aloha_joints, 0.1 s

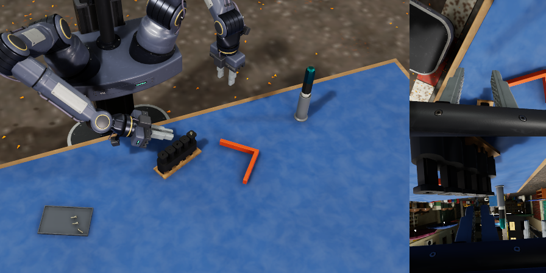R joints 13 52 27 105 62 24 44, 492 62 117, 18 88 -44, -98 20 0, 8. L joints -49 17 -67 114 -4 54 101, 371 300 172, 0 0 -100, 91 41 0, 38. Torso joints 458. Base. Camera 1579 -242 1469, -59 23 -77, 35 94 1
[-0.863, 0.294, -1.168, 1.982, -0.077, 0.942, 1.764, 0.34, 0.229, 0.910, 0.472, 1.830, 1.089, 0.415, 0.761, 0.07, 0.458, 0.000, 0.000, 0.000]

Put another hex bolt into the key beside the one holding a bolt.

[-0.869, 0.292, -1.171, 1.985, -0.081, 0.937, 1.769, 0.34, 0.221, 0.914, 0.474, 1.826, 1.092, 0.409, 0.764, 0.00, 0.458, 0.000, 0.000, 0.000]
